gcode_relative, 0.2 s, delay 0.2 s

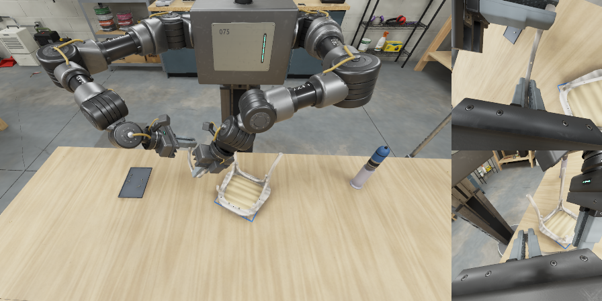R 433 -162 226, -43 72 -55, 87 49 -4, 7. L 531 -133 187, 3 -58 -82, -38 75 -54, 9. Base. Camera 910 -15 713, -67 -5 -74, -5 100 -2

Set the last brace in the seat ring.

T1 G91 G1 X0.0 Y0.0 Z0.0 A0.0 B0.0 C0.0 S30.5
T2 G91 G1 X0.0 Y0.0 Z0.0 A0.0 B0.0 C0.0 S0.0
